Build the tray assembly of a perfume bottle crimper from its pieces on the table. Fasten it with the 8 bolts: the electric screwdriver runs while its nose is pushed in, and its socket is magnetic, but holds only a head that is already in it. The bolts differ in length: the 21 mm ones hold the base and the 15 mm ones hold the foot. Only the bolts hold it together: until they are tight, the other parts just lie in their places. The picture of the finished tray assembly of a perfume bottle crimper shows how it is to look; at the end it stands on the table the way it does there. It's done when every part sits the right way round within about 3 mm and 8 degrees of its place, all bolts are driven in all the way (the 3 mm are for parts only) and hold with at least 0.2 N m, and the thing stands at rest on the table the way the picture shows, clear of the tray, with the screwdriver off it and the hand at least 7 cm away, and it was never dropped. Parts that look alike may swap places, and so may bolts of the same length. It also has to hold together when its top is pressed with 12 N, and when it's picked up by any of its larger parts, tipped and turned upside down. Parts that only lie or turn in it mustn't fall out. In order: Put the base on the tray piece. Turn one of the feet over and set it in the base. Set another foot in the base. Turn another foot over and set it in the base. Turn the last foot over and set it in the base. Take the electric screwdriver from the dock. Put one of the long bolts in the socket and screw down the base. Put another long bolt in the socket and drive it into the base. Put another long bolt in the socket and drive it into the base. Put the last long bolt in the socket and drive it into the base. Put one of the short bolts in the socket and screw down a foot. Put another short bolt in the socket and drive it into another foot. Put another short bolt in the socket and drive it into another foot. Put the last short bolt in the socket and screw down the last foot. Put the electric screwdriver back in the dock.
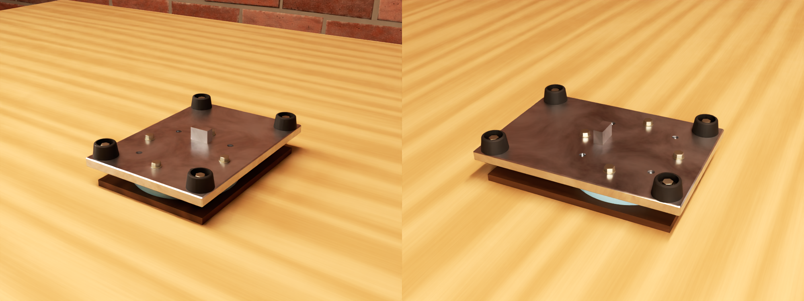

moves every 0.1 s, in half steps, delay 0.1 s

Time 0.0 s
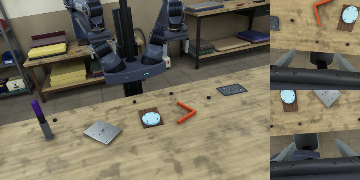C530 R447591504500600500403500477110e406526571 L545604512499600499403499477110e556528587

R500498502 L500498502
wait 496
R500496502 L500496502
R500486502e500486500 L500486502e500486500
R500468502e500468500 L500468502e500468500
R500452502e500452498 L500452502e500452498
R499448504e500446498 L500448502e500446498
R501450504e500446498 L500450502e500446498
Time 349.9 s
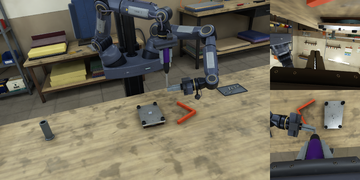C530 R528604490500600498403499476032e460530526 L528643490402515511489500401003e598591547

R496502501
R496498501
R498496502
hold
R498498502
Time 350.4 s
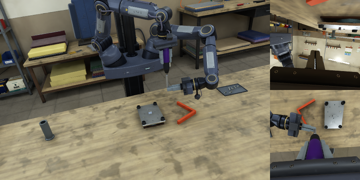C530 R528604490500600498403499476032e460529526 L527643490402515511489500401002e598591547

hold
hold
hold
hold
hold
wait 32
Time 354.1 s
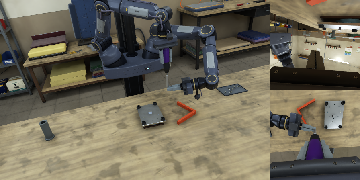C530 R528604490500600498403499476032e460529526 L527643490402514511489500401002e598591547

hold
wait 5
L498496502500500502516
L498498502
L498498502500500500500
hold
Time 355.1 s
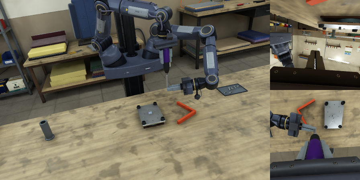C530 R528604490499600498403499476032e460529526 L527642490402514511489500401009e598592547

hold
hold
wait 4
R496496501
R489494502
R484492501
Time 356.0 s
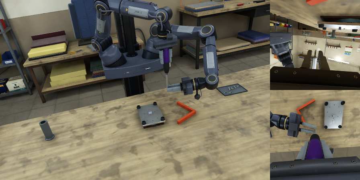C530 R528604490499600498403499476032e460529526 L527642490402514511489500401018e598591547

R473492491 L494500497500500498500
R461498477 L490504490499500496500
R455506456 L478512476498500489500
R452510437 L465518457499500484500
R452516425 L453524443498500477500
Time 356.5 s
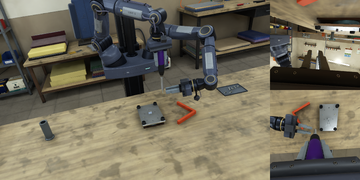C530 R518605481500600498403499476032e454530523 L523645484403521511489500401018e594591542

R453524419 L442530433497500473500
R455528417 L439534429497500471500
R457526418 L440538427497500469491
R462526428 L448536436497500473500
R466528437 L454532449495498479500
